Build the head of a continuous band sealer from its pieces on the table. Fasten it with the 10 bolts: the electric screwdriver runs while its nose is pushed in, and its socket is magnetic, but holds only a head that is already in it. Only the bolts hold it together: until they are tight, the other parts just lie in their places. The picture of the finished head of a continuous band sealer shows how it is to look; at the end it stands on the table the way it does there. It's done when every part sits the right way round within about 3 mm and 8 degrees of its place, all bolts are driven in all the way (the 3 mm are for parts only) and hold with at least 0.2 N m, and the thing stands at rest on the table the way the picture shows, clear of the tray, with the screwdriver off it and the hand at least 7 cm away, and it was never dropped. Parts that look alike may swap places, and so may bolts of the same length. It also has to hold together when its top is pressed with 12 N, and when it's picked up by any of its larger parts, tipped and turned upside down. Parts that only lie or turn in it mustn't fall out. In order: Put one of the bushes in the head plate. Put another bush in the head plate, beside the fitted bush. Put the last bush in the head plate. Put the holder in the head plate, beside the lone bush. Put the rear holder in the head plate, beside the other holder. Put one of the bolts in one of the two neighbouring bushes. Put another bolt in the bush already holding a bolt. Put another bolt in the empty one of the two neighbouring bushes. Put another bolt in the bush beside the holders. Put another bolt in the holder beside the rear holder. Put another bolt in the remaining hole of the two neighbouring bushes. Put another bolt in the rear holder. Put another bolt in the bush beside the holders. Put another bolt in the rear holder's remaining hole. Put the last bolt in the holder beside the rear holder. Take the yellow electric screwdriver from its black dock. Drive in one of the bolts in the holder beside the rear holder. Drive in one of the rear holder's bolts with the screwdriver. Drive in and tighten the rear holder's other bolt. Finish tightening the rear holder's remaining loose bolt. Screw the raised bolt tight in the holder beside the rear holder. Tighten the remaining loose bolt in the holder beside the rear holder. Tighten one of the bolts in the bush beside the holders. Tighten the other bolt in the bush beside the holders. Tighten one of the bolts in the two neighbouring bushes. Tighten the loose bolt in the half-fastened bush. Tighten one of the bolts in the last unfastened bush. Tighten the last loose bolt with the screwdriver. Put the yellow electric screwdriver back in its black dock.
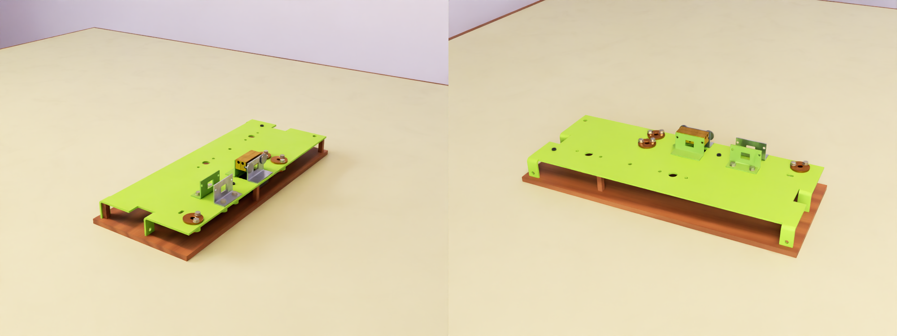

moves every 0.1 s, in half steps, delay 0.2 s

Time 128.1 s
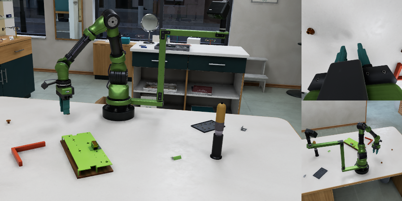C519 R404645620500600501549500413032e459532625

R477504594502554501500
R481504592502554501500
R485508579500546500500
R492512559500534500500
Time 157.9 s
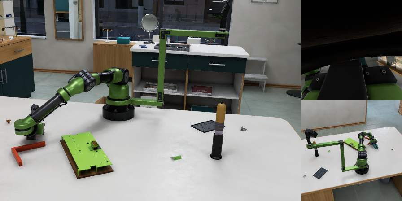C519 R381656588495544590400500494020e437594580

R535468469485488474500
R552470455478480465500
R565476446471474457500
R575480441468470454500
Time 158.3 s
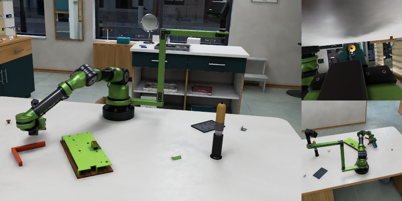C519 R384651585495549587401506491020e440586581

R579484442467468456500
R582488444466464457500
R584490446466460460500e531438529
R585490447466458463500
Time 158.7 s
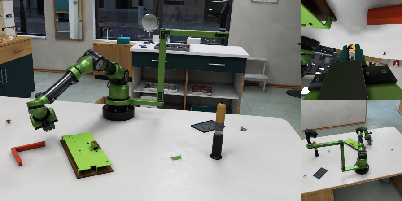C519 R398646574497567574411532467020e446571585

R586492450465456464500
R586492452464454469500
R586494455464454471500
R586500458466452476500
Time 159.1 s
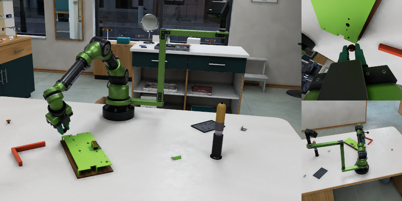C519 R419644561500586551443541429020e452557592

R581506461467454480500
R565512471473464485500
R543516481481476491500
R522516490490488497500
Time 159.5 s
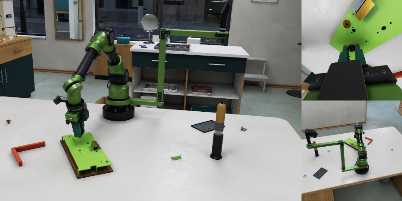C519 R437644551503596527479527406020e456548599

R508514497
hold
R499504502
hold
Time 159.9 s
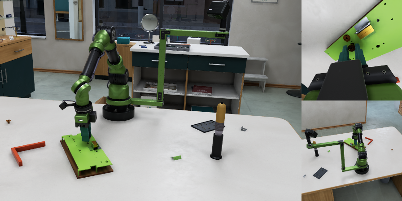C519 R443647549504598519491519402020e456547600

hold
hold
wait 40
R500500500500502500500
R500504500500504500500
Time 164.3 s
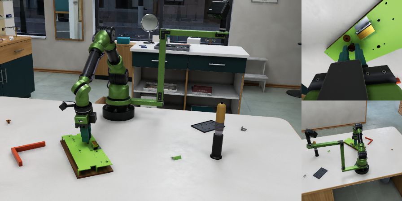C519 R443648549504598519491519402020e456547600

R502506501500506500500
R502508501
R500506500
hold
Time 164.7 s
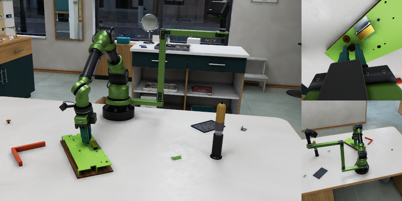C519 R443649549504598519488519403020e456547600

R500502497
R498502496
R498502496
hold
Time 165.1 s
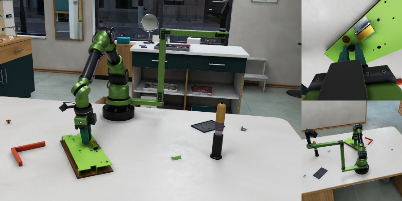C519 R443649549505598519488519403020e456548600

R500502497492500501500
R500502497482500503500
R500502500476500503500
R500502500473500503500
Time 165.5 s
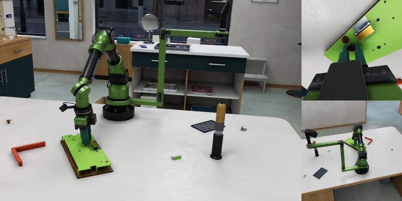C519 R443650549505599516487516402020e456548600

R499502502479500503500
R499504502
R500506500
R500506500
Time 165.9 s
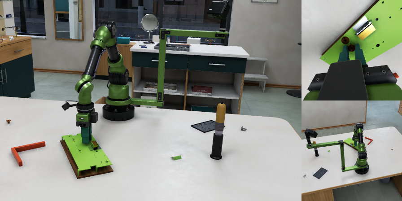C519 R443650549502600500487500401020e456542606

R500504500
hold
hold
hold
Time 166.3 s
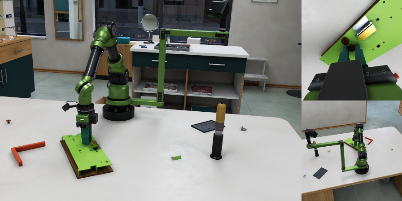C519 R443651549502600500487500401020e456543606

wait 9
R500500500500500500515
R500500500500500500506
hold
hold
hold
R502494501
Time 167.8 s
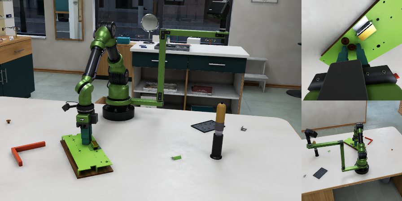C519 R443651549502600500487500401026e456543606

R500486500
R500478500
R500476500
R500482500
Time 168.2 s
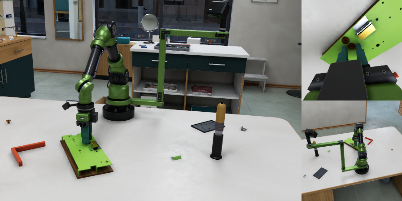C519 R443649549502600500487500401026e456542607

hold
hold
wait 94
R497492500
R494484500500502500500
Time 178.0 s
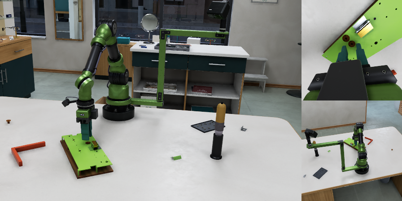C519 R443646549502600500487500401026e457541609

R479480506500512500500
R458482512500522500500
R435490518500534500500e492498506
R417498526502544501517
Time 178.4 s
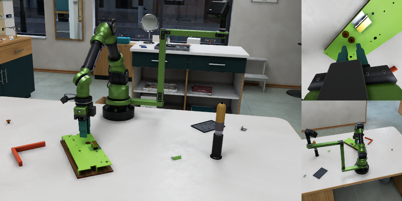C519 R440643550502600500482500402026e457540610

R412504532502548501500
R408504534500550500500
R409502535500550500500
R411502536502548501500
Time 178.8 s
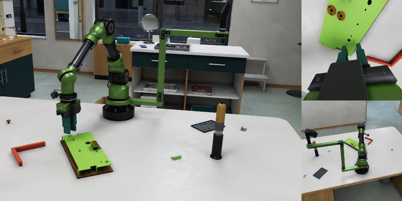C519 R425643555502600500455501411026e453540611

R412502538502546501500
R411504539502546501500
R412504541500546500500
R414502542500546500500
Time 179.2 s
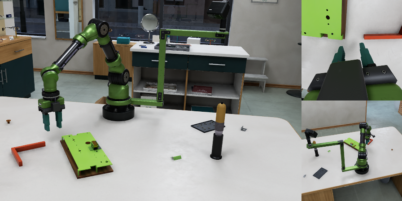C519 R403643564501600500423501436043e447541611

R415504546502546501500
R416504549502546501500
R416504552500546500500
R419504551500546500500
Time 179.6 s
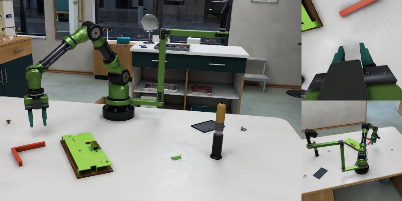C519 R384644573501600500406501466043e439545611

R420504553502544501500
R420502556500544503500
R423502558499544502500e462526501
R424504561500544500500
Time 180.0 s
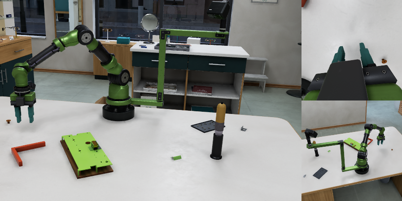C519 R369645583501600500400501495043e430549611

R425504562502544501500
R427504564502544501500
R430504563499544502500
R435506560499542502500
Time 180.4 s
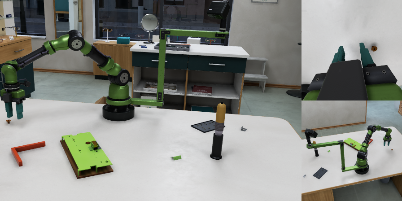C519 R350645598501600500405500533043e421556612

R450510549500532500500
R466516534502520501500
R482518518502512501500
R495514506
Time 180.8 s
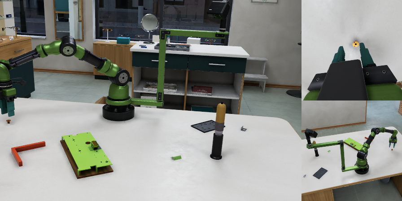C519 R339647609501600500417501555043e411563616

hold
R500502500
hold
hold
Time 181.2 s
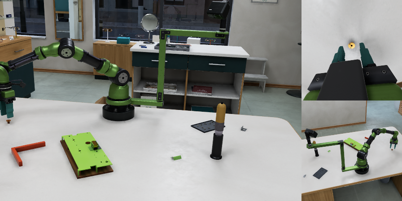C519 R336650611500600500420500560043e409566616

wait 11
R501506498
R501512498
R501520498
R500526500
R500526500
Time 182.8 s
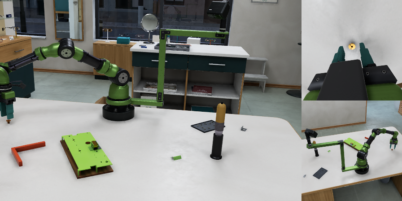C519 R336651611500600500420500560043e409566616

R500520500
R498510499
hold
hold
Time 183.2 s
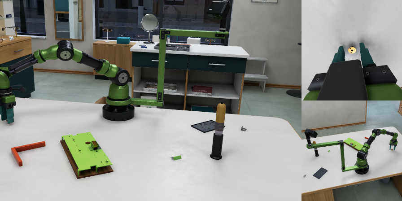C519 R336656611500600500420500560043e408568616

R500500500500502500460
R500500500500502500460
R500500500500500500460
hold
hold
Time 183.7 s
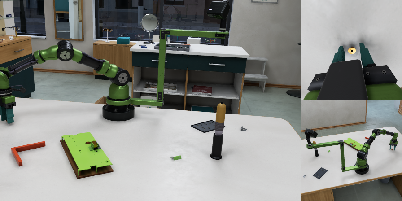C519 R336656611500600500420500560043e408569616

R500500500500500500470
hold
hold
hold
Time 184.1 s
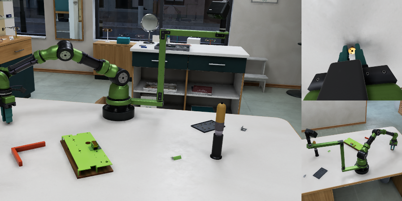C519 R336656611500600500420500560020e408569616

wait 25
R501492498
R503484497
R512476484500494500500
R524472466500488500500
R540476445501480498500
R552484431503476497500
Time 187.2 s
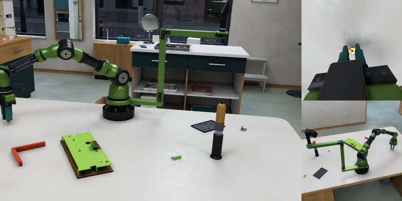C519 R337653610500600500419500559020e409567615

R557488425503474497500
R560490425503472497500
R562492424503472497500
R564492426503474497500e543488468
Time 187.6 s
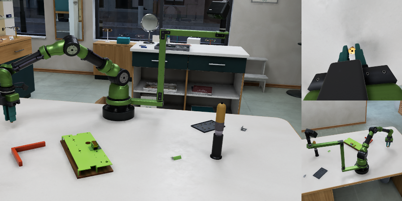C519 R346650598501600501412500547020e417561610

R565492427503474497500
R567492428503474497500
R570494431501474496500
R572494432501474496500
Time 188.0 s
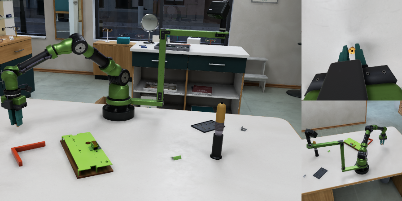C519 R361647580502600504403501525020e426559604

R573496434501474496500
R573496434501474496500
R573496436501474496500
R575494438501474496500
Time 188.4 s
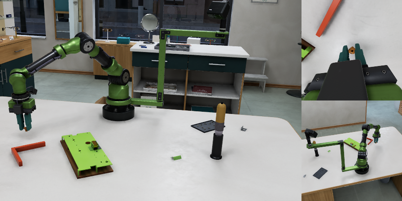C519 R377646565504600506400504506020e434557600

R576496439501474496500
R576496439500474497500
R578496440501474496500
R581494443501474496500
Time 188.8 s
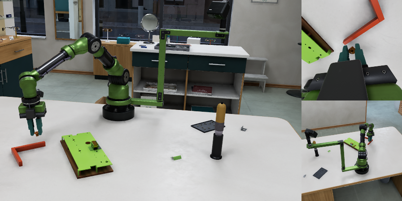C519 R393645551506600508401507486020e441556596

R581496446501474496500
R583498447501474496500e537512479
R584498448501474496500
R586498450500474494500
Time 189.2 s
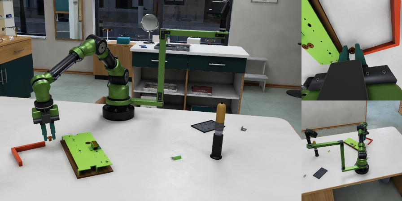C519 R408644540507599509405509470020e447558593

R586498452500474494500
R587500454500474494500
R588498457500474494500
R588500459500474494500
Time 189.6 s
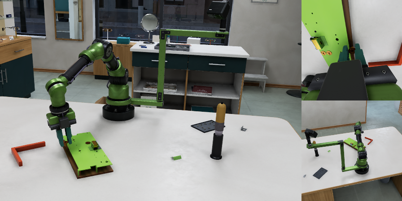C519 R429644528508599512415513449020e454561588

R589500461500474494500
R591500462500474494500
R589502464500474494500
R586504468500474494500
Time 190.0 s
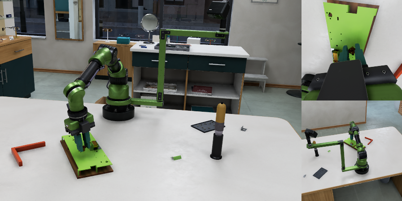C519 R448644519510599514427516434020e460566584

R571510476500480494500
R548516484500486497500
R525518490
R510514495
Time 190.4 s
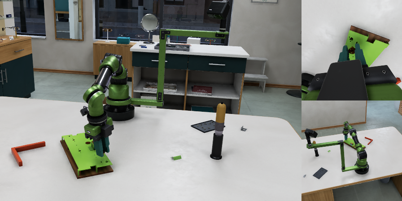C519 R466645512511598515441519422020e466574580

R500508497
hold
hold
hold
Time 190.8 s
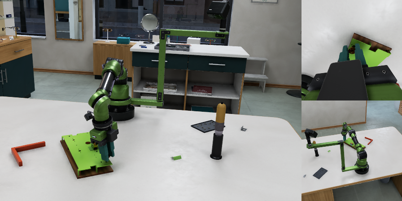C519 R469648511511598516443519420020e468578578

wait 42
R500504500
R500506500
R500506500
R500506497
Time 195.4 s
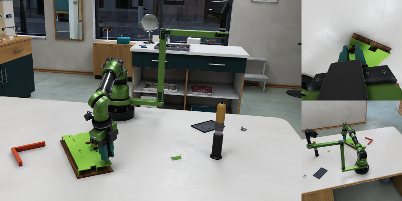C519 R469648511511598516443519420020e467578578

hold
R498504499
R498502499
R498502499
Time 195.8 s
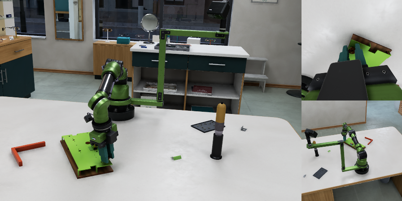C519 R469649510511598516443519420020e467579578

R497502497
hold
R497502497490500505500
R498502499482500511500
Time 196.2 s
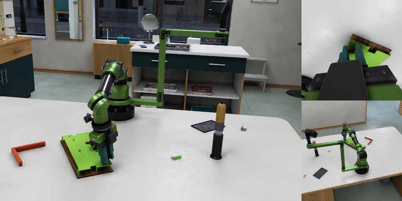C519 R469649510511598516443519420020e467580578

R500502500478500516500
R500502500478500516500
R500504500487500510500
R500506500495500503500
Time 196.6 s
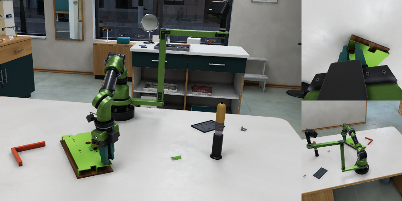C519 R469650510505600506442508419020e470571581

R500508500
R500508500
R500506500
hold
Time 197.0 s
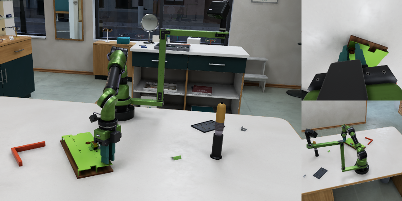C519 R469651511500600500442500418020e472567584

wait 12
R500500500500500500515
R500500500500500500506
hold
hold
hold
hold
